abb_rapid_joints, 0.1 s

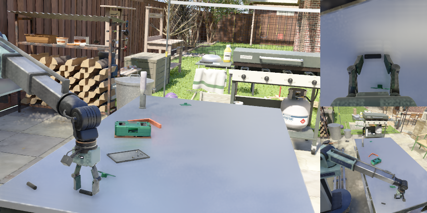R joints 34 79 175 175 0 -79 -112, 712 -440 21, 1 0 -100, -98 20 -2, 56. Torso joints 675. Base. Camera 1148 -1490 555, -19 95 -23, 98 21 5
MoveAbsJ [33.7,78.9,175.3,175.3,0.1,-78.9,-111.9], vmax, fine, tool0;
g_MoveTo 56.1;
Set_torso [675.0];
Set_base [0.0,0.0,0.0];

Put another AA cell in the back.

g_MoveTo 40.0;
